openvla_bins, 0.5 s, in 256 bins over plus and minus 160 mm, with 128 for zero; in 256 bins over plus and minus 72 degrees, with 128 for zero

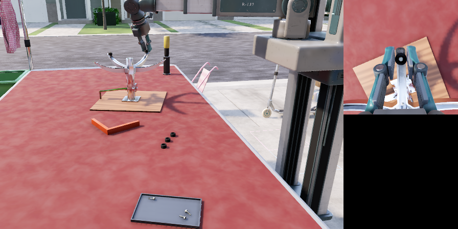R -120 -318 1466, 19 69 70, 90 16 -41, 18. Base. Camera 456, 0 -93 -36

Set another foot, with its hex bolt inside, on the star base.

127 131 130 128 128 128 35 128 128 128
